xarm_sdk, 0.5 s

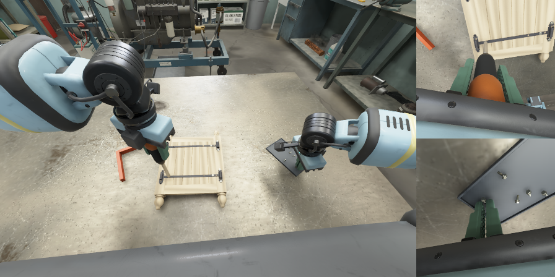R 429 -366 777, 0 -25 -97, 100 -1 0, 4. L 420 106 947, 0 0 -100, -43 -90 0, 37. Base. Head -5 52. Camera 201 -6 1269, 61 -5 -79, -9 -100 0
right.set_servo_cartesian([429.1, -365.6, 777.1, 179.8, 14.7, 89.5])
right.set_gripper_position(34)
left.set_servo_cartesian([419.5, 106.5, 947.3, -179.9, 0.0, -25.5])
left.set_gripper_position(290)
base.move(0.0, 0.0, 0.0)
head.move(-5.0, 51.9)

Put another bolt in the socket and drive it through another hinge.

right.set_servo_cartesian([428.1, -366.5, 775.1, 180.4, 14.7, 89.6])
right.set_gripper_position(0)
left.set_servo_cartesian([419.3, 106.1, 948.2, -180.0, 0.3, -25.5])
left.set_gripper_position(0)
base.move(0.0, 0.1, 0.0)
